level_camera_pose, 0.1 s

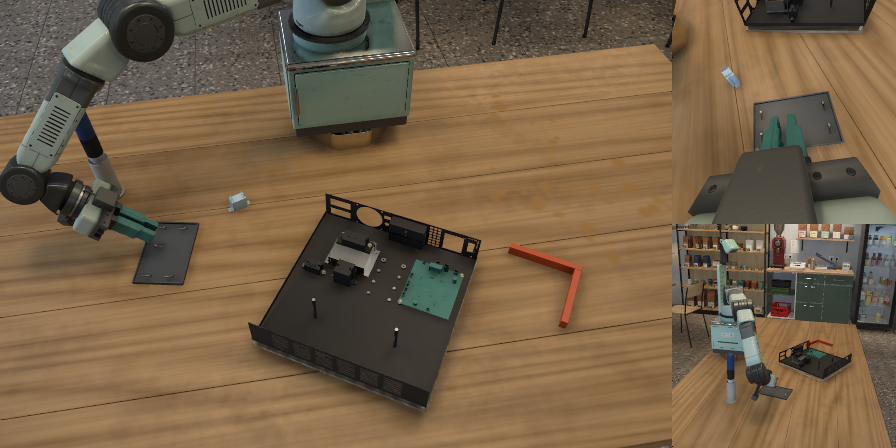R -372 838 696, 78 63 -2, -3 1 -100, 11. Camera 892, -2 76 64, 100 2 0
R407710424578563498497501400011

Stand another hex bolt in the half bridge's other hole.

R407711424
